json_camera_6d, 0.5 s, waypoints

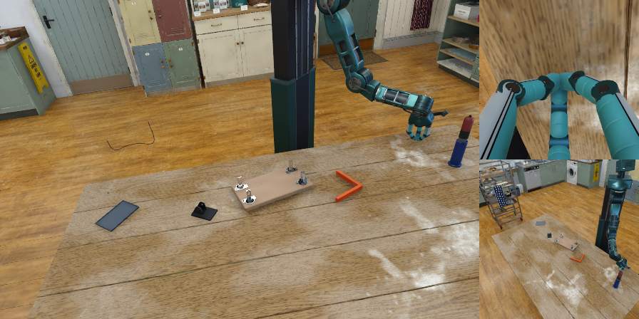R 797 -100 1457, 22 69 69, -52 68 -52, 0, tips 0 -5 151, 4 3 151, -5 3 151. Base. Camera 870, -11 -82 -56
{"arm": {"position": [0.797, -0.100, 1.457], "rotation": [0.827, 0.243, -0.508, -0.518, 0.680, -0.518], "gripper": 0.000, "thumb": [0.000, -0.005, 0.151], "index": [0.004, 0.003, 0.151], "middle": [-0.005, 0.003, 0.151]}, "base": [0.000, 0.000, 0.000]}

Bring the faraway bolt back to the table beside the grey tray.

{"arm": {"position": [0.657, -0.088, 1.418], "rotation": [0.442, 0.537, -0.719, -0.875, 0.434, -0.214], "gripper": 0.002, "thumb": [0.000, 0.005, 0.146], "index": [-0.010, -0.005, 0.142], "middle": [0.009, -0.005, 0.142]}, "base": [0.000, 0.000, 0.000]}
